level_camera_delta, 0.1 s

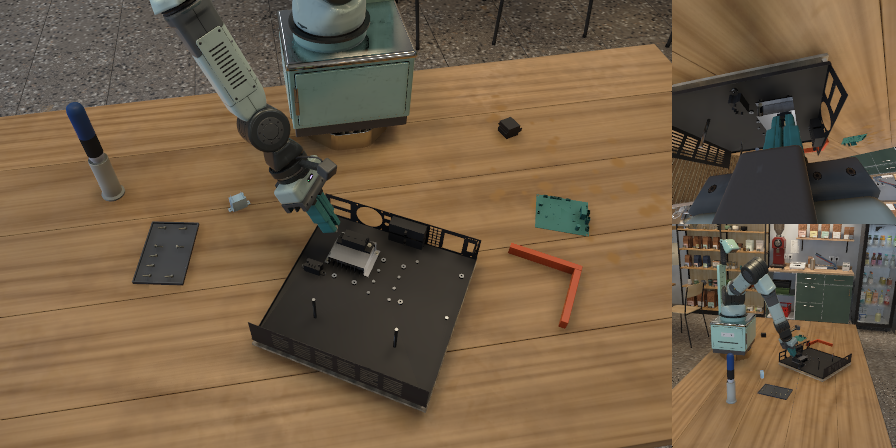R -31 811 686, 46 87 -20, 40 0 92, 6. Camera 892, -2 76 64, 100 2 0

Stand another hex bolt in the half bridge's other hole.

R501501500500500500498
